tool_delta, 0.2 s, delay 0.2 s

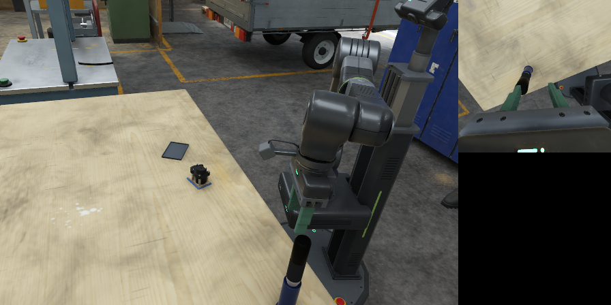R 165 461 497, -5 100 0, -4 -1 100, 56. Base. Camera 1488, 3 54 84, 100 -6 0

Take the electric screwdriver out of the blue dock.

R489468492500494499500 B500500500
